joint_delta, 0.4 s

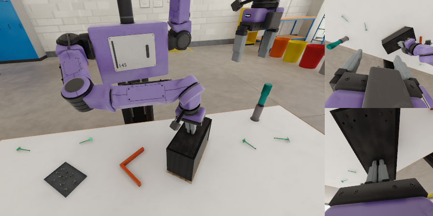R joints 71 -1 100 74 -67 -102 -28, 439 141 926, -17 22 -96, -75 -66 -2, 7. L joints 169 -8 -16 100 36 -86 7, 465 310 1202, 0 0 -100, 0 -100 0, 94. Torso joints 791. Base. Camera 824 -102 1334, -79 25 -56, 33 94 -4

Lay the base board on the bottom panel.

R489493491486484516487493 L495503499495500499500500 B500500500
